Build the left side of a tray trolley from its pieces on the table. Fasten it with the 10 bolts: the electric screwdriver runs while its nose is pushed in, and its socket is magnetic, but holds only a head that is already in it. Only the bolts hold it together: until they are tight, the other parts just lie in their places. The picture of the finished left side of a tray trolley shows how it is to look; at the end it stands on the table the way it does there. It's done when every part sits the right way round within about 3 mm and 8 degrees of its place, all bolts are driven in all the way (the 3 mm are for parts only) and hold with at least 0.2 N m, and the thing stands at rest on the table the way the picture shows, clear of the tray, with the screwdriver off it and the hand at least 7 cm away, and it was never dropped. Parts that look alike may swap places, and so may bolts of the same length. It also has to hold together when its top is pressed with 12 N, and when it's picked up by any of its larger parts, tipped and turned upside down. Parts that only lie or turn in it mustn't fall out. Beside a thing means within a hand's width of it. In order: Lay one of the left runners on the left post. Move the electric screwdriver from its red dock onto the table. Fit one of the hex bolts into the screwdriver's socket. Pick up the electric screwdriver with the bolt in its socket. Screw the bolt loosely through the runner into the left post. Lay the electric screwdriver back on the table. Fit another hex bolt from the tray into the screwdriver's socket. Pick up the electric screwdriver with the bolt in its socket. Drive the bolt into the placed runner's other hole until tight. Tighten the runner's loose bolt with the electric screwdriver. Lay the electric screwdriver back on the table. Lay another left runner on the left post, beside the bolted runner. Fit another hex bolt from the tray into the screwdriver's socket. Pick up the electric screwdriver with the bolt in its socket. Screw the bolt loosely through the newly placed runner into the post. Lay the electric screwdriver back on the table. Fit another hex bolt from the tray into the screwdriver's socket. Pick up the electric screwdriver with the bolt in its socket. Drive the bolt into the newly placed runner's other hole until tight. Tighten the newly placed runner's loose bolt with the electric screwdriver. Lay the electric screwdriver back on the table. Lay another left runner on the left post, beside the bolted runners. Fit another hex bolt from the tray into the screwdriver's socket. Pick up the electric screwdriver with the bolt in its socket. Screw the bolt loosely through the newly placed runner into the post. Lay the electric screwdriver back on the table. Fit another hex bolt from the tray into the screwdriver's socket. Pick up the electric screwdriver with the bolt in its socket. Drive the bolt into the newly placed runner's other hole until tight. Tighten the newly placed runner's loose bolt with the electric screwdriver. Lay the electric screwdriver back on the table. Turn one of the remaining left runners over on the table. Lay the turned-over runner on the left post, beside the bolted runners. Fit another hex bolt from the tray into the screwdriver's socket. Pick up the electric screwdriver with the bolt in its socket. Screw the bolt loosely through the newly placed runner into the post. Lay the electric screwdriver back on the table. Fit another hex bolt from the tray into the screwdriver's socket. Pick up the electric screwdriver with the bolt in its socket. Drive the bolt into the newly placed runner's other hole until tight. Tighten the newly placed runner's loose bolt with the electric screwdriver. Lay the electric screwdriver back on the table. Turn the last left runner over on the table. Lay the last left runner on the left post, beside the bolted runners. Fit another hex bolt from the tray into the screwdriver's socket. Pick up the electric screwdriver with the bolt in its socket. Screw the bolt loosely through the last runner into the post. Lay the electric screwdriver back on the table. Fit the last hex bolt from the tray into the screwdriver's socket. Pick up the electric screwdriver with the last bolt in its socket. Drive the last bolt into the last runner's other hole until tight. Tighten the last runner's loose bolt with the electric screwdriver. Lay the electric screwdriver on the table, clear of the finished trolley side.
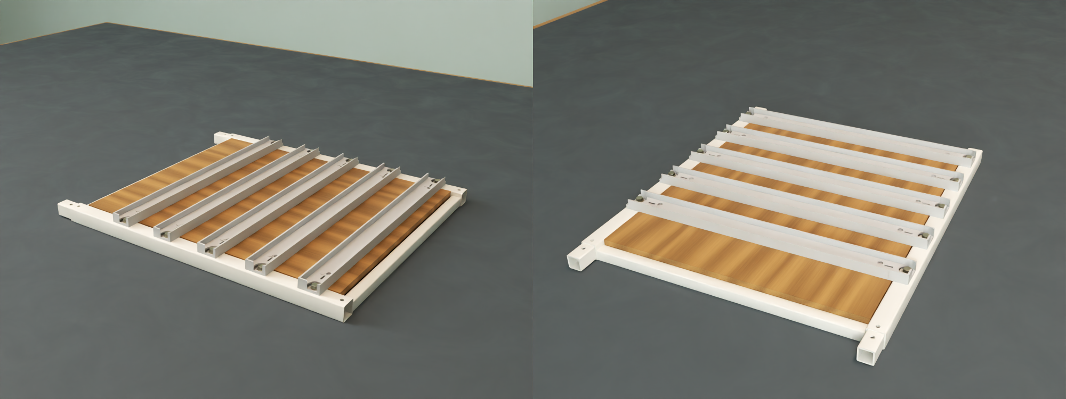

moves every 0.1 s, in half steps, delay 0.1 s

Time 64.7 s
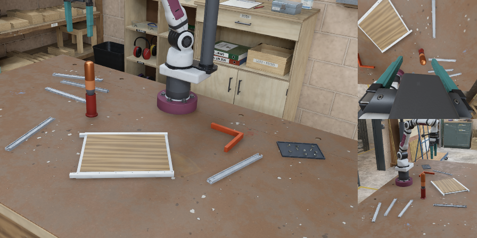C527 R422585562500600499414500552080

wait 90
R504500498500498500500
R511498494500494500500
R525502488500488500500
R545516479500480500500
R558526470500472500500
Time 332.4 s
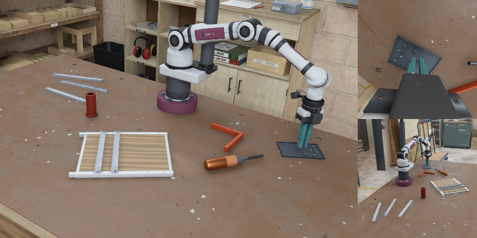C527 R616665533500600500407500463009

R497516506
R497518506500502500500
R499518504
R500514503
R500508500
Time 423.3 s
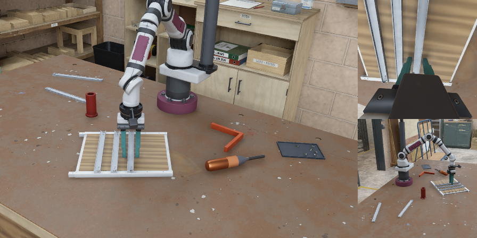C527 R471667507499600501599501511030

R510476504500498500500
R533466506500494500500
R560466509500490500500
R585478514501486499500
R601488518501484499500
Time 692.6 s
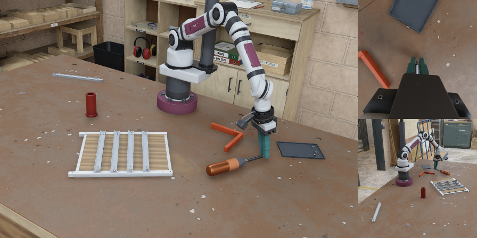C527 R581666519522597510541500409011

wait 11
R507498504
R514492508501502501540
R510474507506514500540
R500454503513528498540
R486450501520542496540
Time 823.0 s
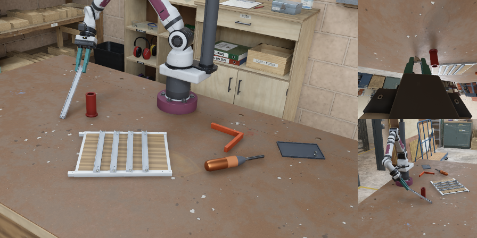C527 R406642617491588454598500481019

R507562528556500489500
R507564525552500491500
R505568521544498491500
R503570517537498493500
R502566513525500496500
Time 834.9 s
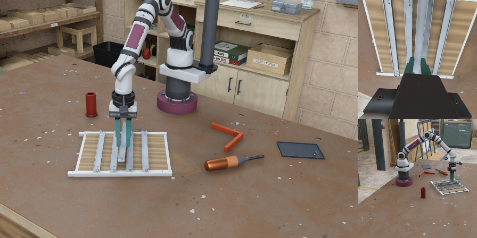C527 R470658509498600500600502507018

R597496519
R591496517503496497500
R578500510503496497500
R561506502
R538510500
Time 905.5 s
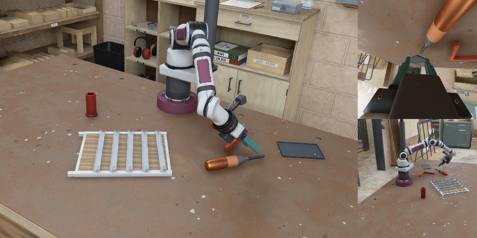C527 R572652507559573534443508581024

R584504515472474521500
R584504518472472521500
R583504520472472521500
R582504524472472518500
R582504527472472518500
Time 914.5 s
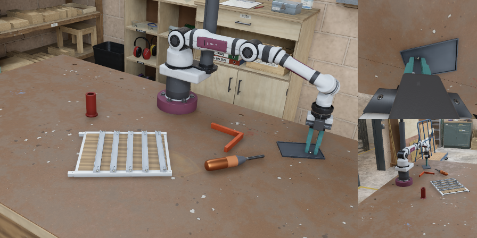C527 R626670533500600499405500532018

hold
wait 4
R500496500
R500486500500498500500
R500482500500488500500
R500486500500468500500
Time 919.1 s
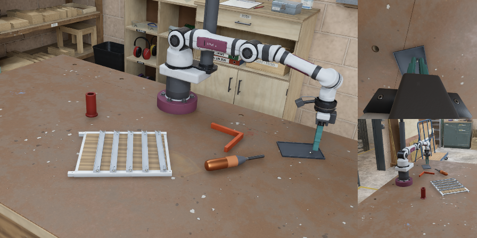C527 R628665532503600498468499405009

R500512500499498499500
R500516500500498497500
R500518500500498497500
R500516500
R500512500
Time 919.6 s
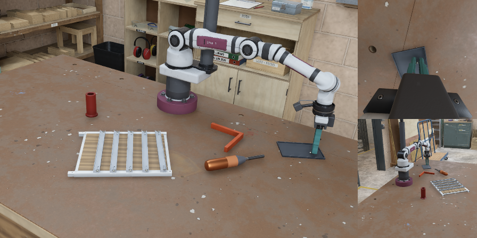C527 R628669532505600498470499405009

R500508500
R500506500
hold
hold
R500500500499500499492
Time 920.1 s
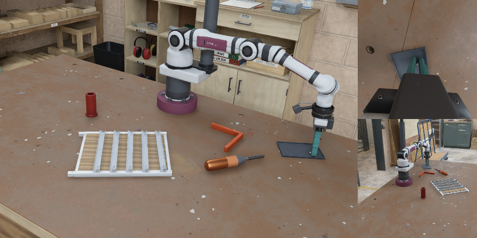C527 R627670532505600498470499405009

hold
hold
hold
hold
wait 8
R500494500
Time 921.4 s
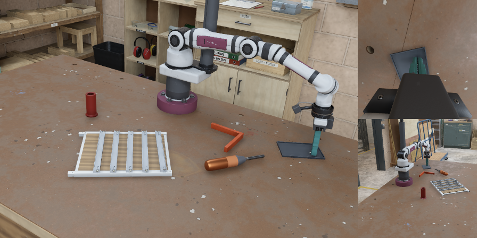C527 R627670532506600497470499405002

R500484500
R491478497501496501500
R479474494501490501500
R461480491501484501500
R444486486500476503500
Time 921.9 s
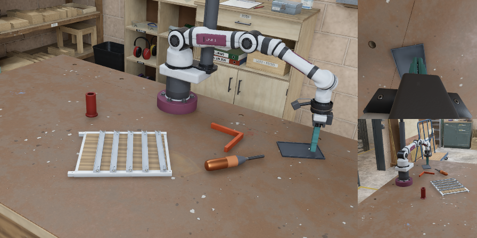C527 R623665530506600498476499403002

R431490483500470503500
R424492479501464501500
R420490477501460501500
R414490478503456503500
R414486478503456503500
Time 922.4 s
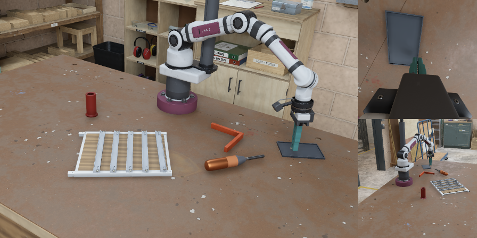C527 R603663525506600500510500400002

R417484480501460501500
R429488483500468503500
R443498485500476503500
R463506490501484501500
R483512495
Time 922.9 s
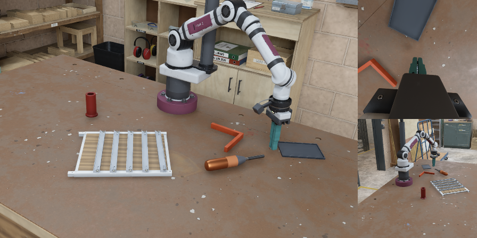C527 R586661521505600503536500407002

R496510499500498500500
R500506500
hold
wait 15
R499502499
R499506499
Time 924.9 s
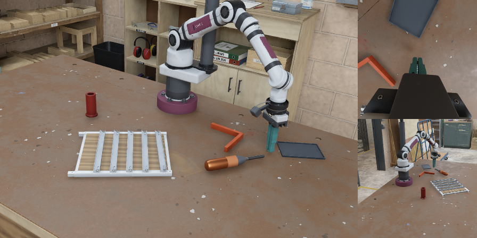C527 R585662521505600503537500407002

R499512499
R497516497
R496514499
R497512497
R497510497
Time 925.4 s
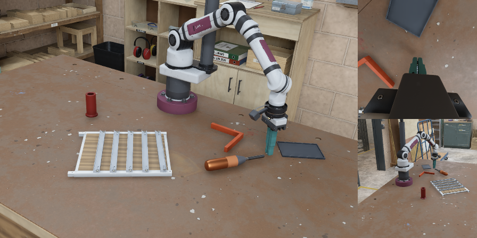C527 R585666520505600503537501407002

R494506497
R493502499
R494502497
hold
R496502499
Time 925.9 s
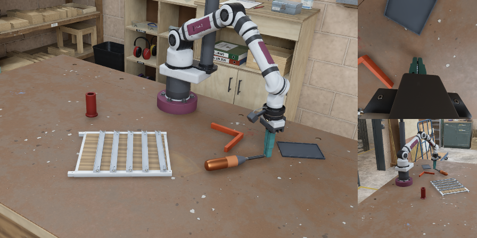C527 R583667519505600503537500407002

R496502499
R496504499
R497502500501500496500
R497500500507500484500
R496496499510500474500
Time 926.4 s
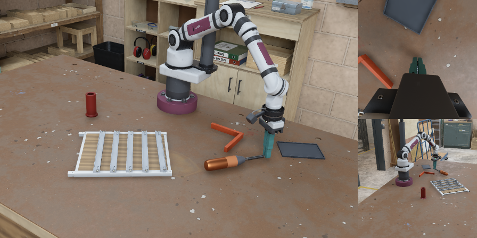C527 R583667519509600504537500407002

R496494499512500470500
R496494499510500477500
R499498499505500488500
R500498500501500496500
hold
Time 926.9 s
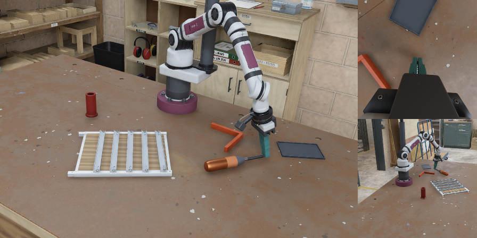C527 R582666519527596511537500407002

hold
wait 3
R500500497
R500500494500502500500
R500500492
R500500492500504500500
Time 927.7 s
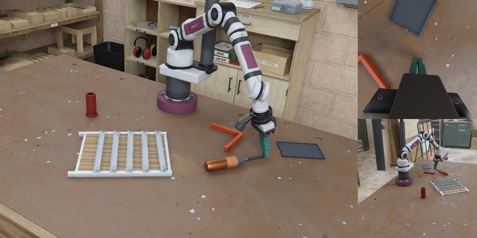C527 R583666518528595511536500407002

R503500491
R503500491499502501500
R503500491499504501500
R501498493
R500498492500502500500
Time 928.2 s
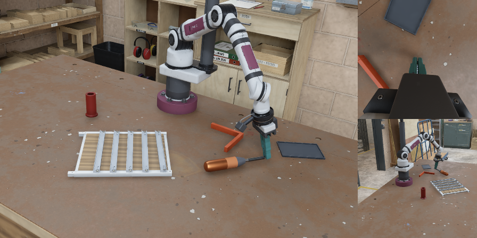C527 R583666516527596510534500406002

R500500492500504500500
R503500491
R503500491500502500500
R503498491500502500500
R503498491499504499500
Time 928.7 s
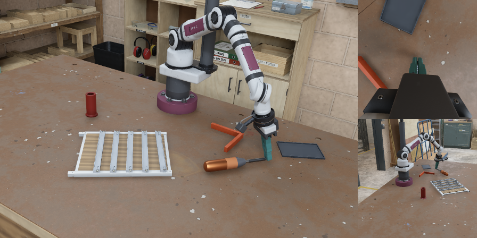C527 R584666514528596510531501405002

R501500493
R500500492500504500500
R500500492
R500500492499502501500
R501500493499502501500
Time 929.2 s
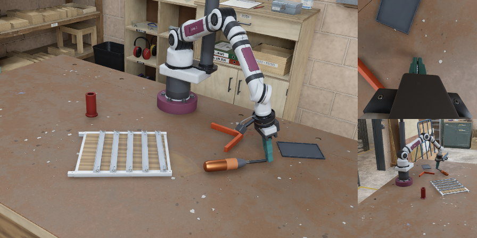C527 R584666512528595509528500404002

hold
hold
hold
hold
hold
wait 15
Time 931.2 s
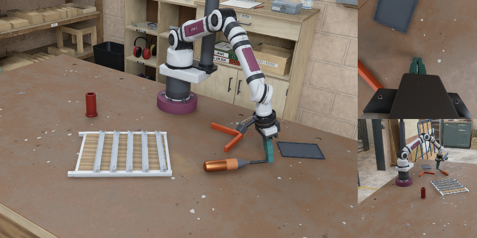C527 R584666511528596508528500404002

hold
hold
R499498499501500499514
R499498499500500500510
hold
R499500501500500500500
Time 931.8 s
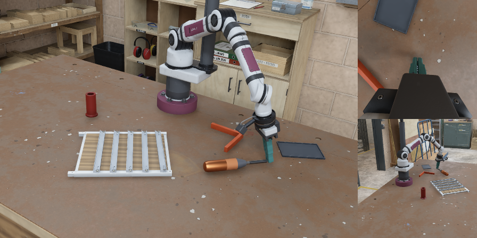C527 R584666511528596508528500404012

hold
R500500500
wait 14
R503500500
R510498501
R516490504501504499500
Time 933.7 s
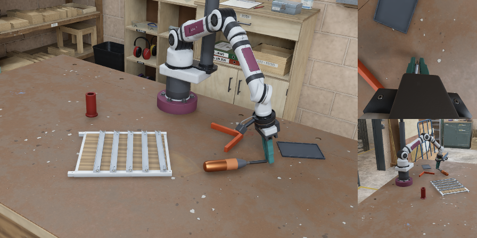C527 R584666511528596509528500404011

R510470504507516498500
R500454503514530497540
R486454501520542494540
R476462502524550495540
R469474507527554495536
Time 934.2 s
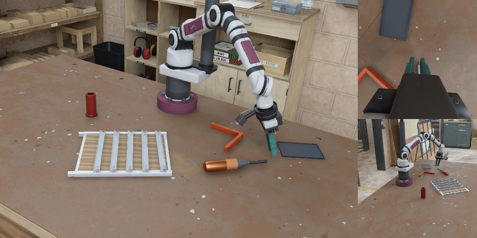C527 R584657512534593511503511401031

R466484510530554495500
R465492514531552496500
R465496517531552496500
R467496518532552497500
R467498518535552497500
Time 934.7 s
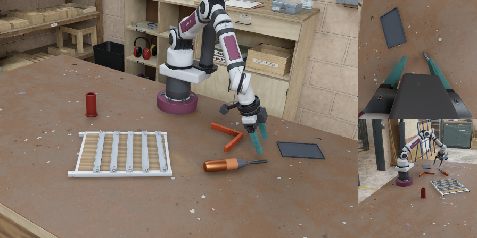C527 R575653515545588516457537418060

R470498518535550497500
R470498518534550499500
R469498515537548499500
R471498514538548497500
R471498511538546497500
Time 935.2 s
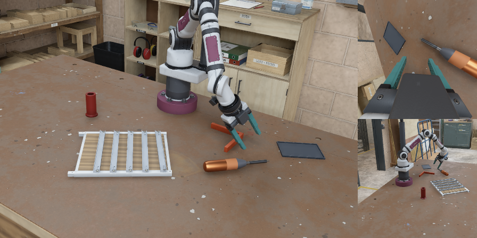C527 R567653519556580520429559462060

R472498507540546499500
R474498498541544500500
R477498490541544500500
R480498481541542500500
R484498477542542498500
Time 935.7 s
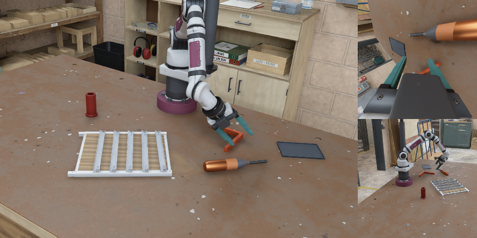C527 R560652519566572522425564519060

R486498471544542500500
R487498466544540500500
R487498466545540498500
R487498464545540498500
R487498464545538498500
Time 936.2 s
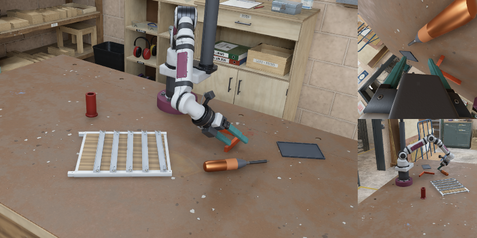C527 R556652511575561523442545568060

R483500465545536498500
R480504468548534498500
R478510474545532498500
R481520482537526499500
R485526489527520498500
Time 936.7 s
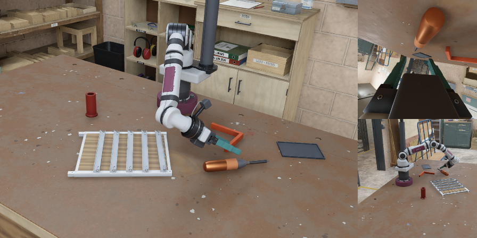C527 R551653502583550523468510594060

R493522496514510499500
R497516500506504500500
hold
hold
hold
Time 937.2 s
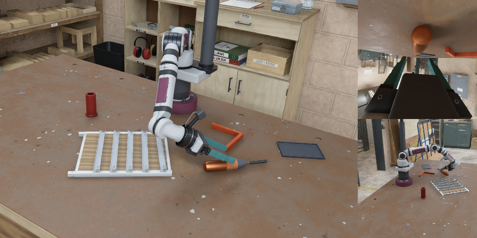C527 R549657502585547522475500597060

hold
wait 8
R500504500
R501514499
R501524499500502500490
R501534501
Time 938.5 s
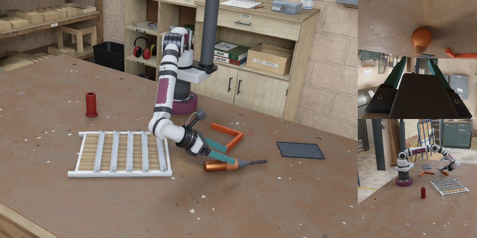C527 R549659501585547522475500597060

R501538501
R500534500
R500524500
R500514500
R500508500
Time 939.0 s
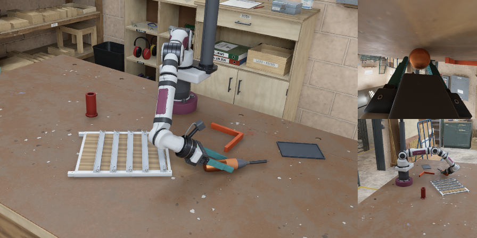C527 R550667502585547522475500597050

hold
hold
R500500500500500500460
R500500500500500500460
R500500500500500500460
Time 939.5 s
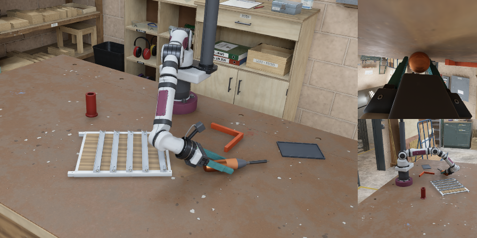C527 R550668502585547521475500597045

R500500500500500500460
R500500500500500500490
R500500500500500500490
R500500500500500500490
hold
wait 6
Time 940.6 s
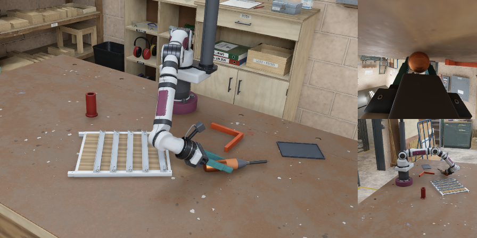C527 R550668502585547521476500597037

hold
hold
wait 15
R500494500
R500484500
R499462499502498504500
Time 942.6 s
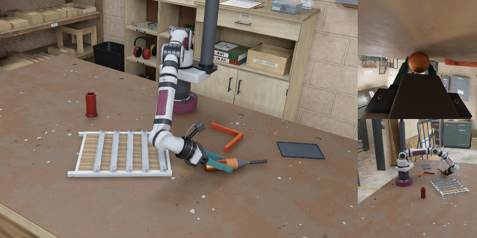C527 R550667502585548521476500597037

R496440499503496508500
R487424502506492514500
R475416507511488524500
R457428523513488534500
R439452545511488541500
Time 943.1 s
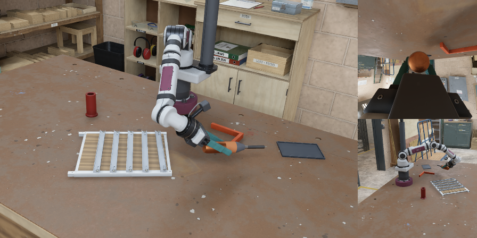C527 R544649504573561530470489595037

R433472560510488545500
R436484569509488546500
R439490572506490546500
R440488570503494547500
R438480555499496551500
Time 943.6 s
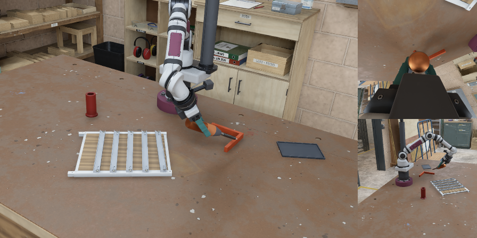C527 R527645521539584538472472592037

R433474534495498555500
R436470495492500555500
R447470454486502553500
R456470424481504550500
R460470414478506548500
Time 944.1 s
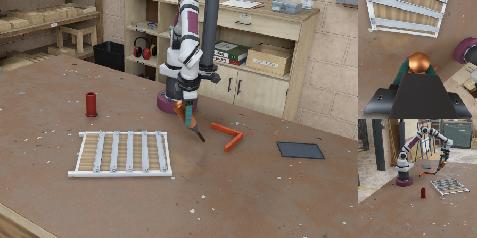C527 R512638517494596528488471595036

R461470409476506543500
R460470408475504539500
R459468412473504535500
R458466425474504531500
R461472442477504525500
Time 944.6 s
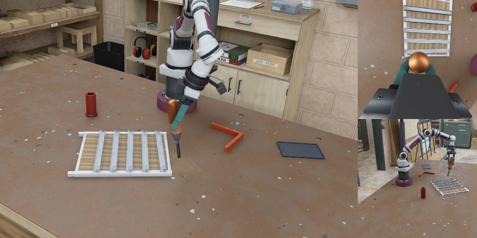C527 R501630495461592509500491600037

R466484460481502520500
R478498480488500513500
R491506492
R499504499
R500500500
